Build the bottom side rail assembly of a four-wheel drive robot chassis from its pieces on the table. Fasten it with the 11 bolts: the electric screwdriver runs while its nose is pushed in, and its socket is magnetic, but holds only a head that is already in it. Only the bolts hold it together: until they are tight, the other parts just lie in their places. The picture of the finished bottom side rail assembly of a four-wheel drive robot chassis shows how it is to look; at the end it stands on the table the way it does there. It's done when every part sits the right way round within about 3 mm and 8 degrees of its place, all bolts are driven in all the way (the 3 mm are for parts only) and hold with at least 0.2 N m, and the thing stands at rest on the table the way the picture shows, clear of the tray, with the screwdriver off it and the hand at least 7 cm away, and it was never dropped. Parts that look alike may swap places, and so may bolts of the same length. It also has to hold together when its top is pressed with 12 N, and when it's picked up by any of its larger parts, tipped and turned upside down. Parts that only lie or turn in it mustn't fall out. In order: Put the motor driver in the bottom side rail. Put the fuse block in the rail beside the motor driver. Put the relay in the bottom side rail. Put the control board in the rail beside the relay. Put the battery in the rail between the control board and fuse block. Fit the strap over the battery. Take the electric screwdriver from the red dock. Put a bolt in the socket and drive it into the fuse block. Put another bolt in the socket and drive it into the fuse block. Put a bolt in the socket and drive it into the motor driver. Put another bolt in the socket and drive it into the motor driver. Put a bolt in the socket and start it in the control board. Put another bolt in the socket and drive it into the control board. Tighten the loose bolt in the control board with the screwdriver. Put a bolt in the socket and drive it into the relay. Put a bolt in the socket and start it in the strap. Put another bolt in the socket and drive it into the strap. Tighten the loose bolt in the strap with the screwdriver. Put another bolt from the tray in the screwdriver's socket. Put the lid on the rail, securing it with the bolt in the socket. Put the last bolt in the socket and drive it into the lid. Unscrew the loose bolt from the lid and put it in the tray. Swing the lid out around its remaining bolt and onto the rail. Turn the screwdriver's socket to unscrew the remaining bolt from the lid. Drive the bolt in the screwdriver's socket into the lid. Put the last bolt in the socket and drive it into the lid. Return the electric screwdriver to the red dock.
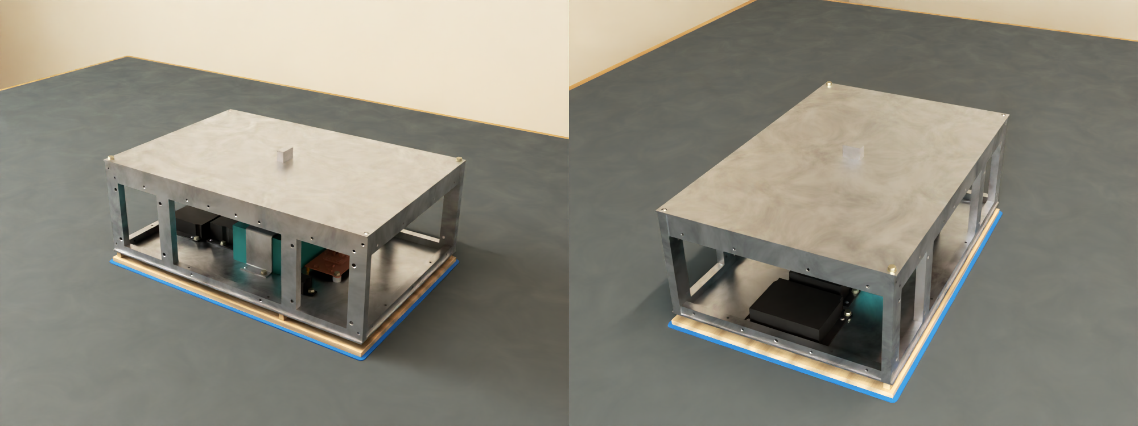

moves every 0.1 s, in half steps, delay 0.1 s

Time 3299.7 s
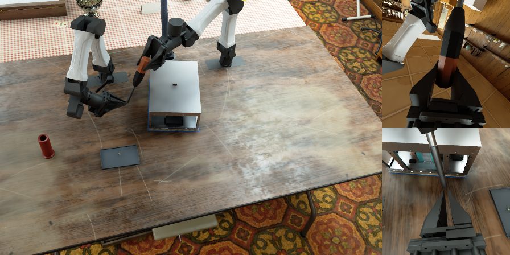C551 R456806523580558512525486404010 L475764532439488421578513438034

hold
hold
hold
hold
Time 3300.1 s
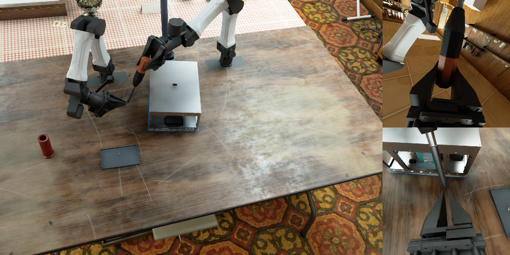C551 R456806523580558512525486404010 L475764532439488421578513438034

hold
hold
hold
hold
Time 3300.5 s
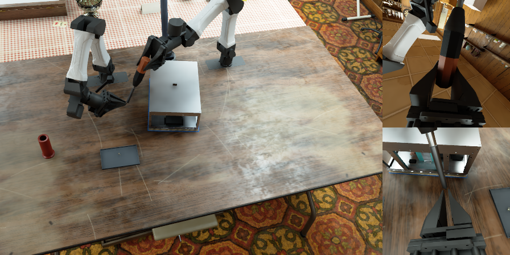C551 R456806523580558512525486404010 L475764532439488421578513438034

hold
hold
hold
hold
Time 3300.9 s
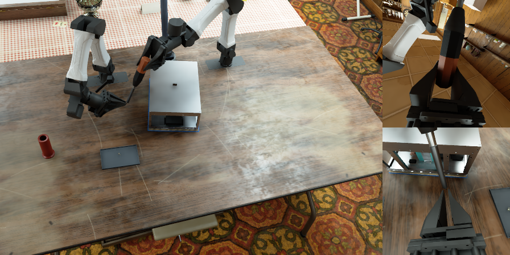C551 R456806523580558512525486404010 L475764532439488421578513438034

hold
hold
hold
hold
